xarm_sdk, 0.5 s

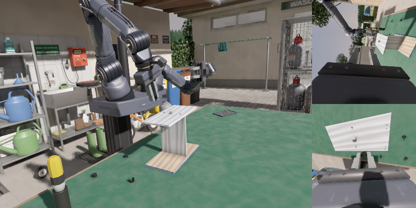R 420 -282 281, -1 30 -95, 5 -95 -30, 19. L 402 94 335, 1 -100 0, 0 0 -100, 32. Base. Camera 929 -908 436, -61 76 -23, 79 61 -7
right.set_servo_cartesian([420.1, -282.4, 280.5, -162.7, -0.5, 2.6])
right.set_gripper_position(146)
left.set_servo_cartesian([401.5, 93.9, 334.8, -89.8, -0.1, -179.6])
left.set_gripper_position(247)
base.move(0.0, 0.0, 0.0)

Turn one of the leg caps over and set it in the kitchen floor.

right.set_servo_cartesian([428.4, -344.7, 231.1, -179.9, 0.3, 3.6])
right.set_gripper_position(0)
left.set_servo_cartesian([401.4, 93.8, 335.0, -90.0, -0.1, -179.6])
